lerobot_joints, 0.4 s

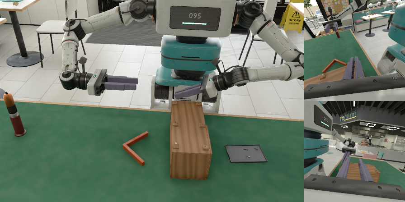R joints 27 74 -47 93 -12 76 -109, 386 -220 267, 0 100 0, 100 0 0, 34. L joints 49 46 -72 120 -79 44 -50, 317 -46 184, -15 -86 -49, -98 18 -2, 6. Torso joints 387. Base. Camera 1275 -68 813, -82 -8 -57, -10 99 1
{"right_j1.pos": 26.8, "right_j2.pos": 73.5, "right_j3.pos": -47.3, "right_j4.pos": 92.6, "right_j5.pos": -11.6, "right_j6.pos": 75.6, "right_j7.pos": -108.5, "right_grip.pos": 26, "left_j1.pos": 49.5, "left_j2.pos": 45.6, "left_j3.pos": -71.7, "left_j4.pos": 119.5, "left_j5.pos": -78.9, "left_j6.pos": 43.6, "left_j7.pos": -49.8, "left_grip.pos": 5, "t1.pos": 386.6, "forward.pos": 0.0, "left.pos": 0.0, "turn_left.pos": 0.0}

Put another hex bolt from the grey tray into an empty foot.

{"right_j1.pos": 26.9, "right_j2.pos": 73.5, "right_j3.pos": -47.3, "right_j4.pos": 92.6, "right_j5.pos": -11.7, "right_j6.pos": 75.6, "right_j7.pos": -108.4, "right_grip.pos": 26, "left_j1.pos": 48.8, "left_j2.pos": 43.5, "left_j3.pos": -73.0, "left_j4.pos": 118.4, "left_j5.pos": -81.2, "left_j6.pos": 42.5, "left_j7.pos": -49.1, "left_grip.pos": 0, "t1.pos": 386.6, "forward.pos": -0.2, "left.pos": 0.0, "turn_left.pos": 0.0}
